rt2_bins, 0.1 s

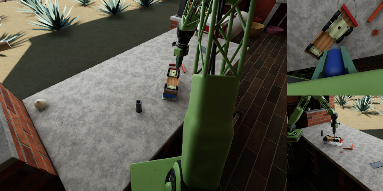R 764 -177 197, -4 -2 -100, 61 -79 -1, 32. Base. Head -8 48. Camera 18 184 739, 66 -9 -74, -14 -99 0

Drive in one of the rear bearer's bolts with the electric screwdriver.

0 128 128 128 128 128 128 255 128 128 128 128 128
